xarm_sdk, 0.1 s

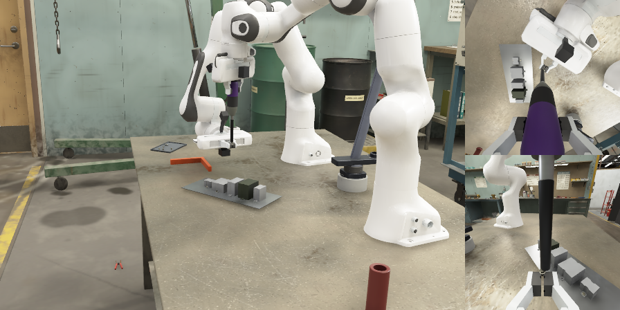R 387 -168 885, -18 98 0, 98 18 0, 3. L 386 -155 1082, 1 -1 -100, -75 -66 0, 37. Camera 793 1524 1346, -23 -93 -27, -97 23 1
right.set_servo_cartesian([386.6, -167.7, 885.3, -70.0, -89.8, -9.8])
right.set_gripper_position(30)
left.set_servo_cartesian([385.8, -154.5, 1082.4, 179.9, -0.5, -48.8])
left.set_gripper_position(392)

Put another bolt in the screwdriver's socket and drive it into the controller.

right.set_servo_cartesian([386.7, -167.5, 886.7, -50.8, -89.8, -29.0])
right.set_gripper_position(61)
left.set_servo_cartesian([385.8, -154.4, 1079.4, 180.0, -0.5, -48.8])
left.set_gripper_position(0)
